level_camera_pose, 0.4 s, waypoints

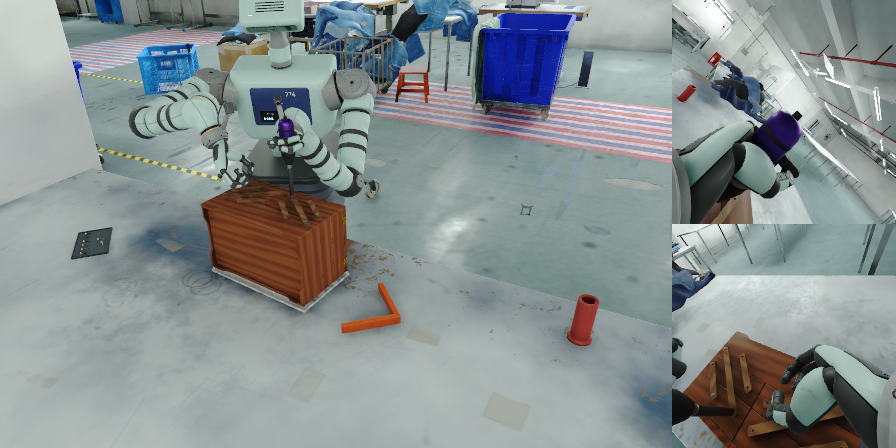R -219 494 1111, 81 59 1, -35 49 -80, 4, tips 15 27 91, 15 52 92, 6 37 62. L -155 402 1080, -60 -5 -80, -80 -1 60, 0, tips 11 -36 97, 17 -27 98, 5 -37 69. Base. Camera 750, -2 49 87, 100 4 0
R445624528581559501465549420004t500500500i500500500m500500500 L461601520440495420420499560000t500500500i500500500m500500500 B500500500

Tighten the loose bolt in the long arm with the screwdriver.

R445624527581559501465549420004m500500499 L461602520440494420420499560000t515483493i504518486m500501493
